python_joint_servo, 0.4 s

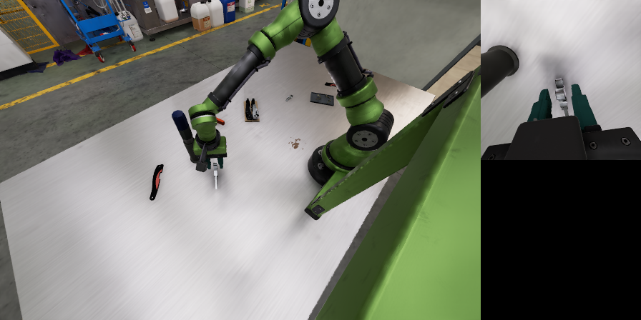R joints -8 46 52 102 -61 65 101, 302 309 42, 0 0 -100, -65 -76 0, 32. Camera 29 451 532, 38 -38 -84, -70 -71 0
arm.servo_j([-0.132, 0.800, 0.911, 1.774, -1.068, 1.126, 1.762])
arm.gripper.move(0.032)

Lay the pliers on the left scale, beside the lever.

arm.servo_j([-0.132, 0.799, 0.911, 1.775, -1.068, 1.125, 1.763])
arm.gripper.move(0.000)
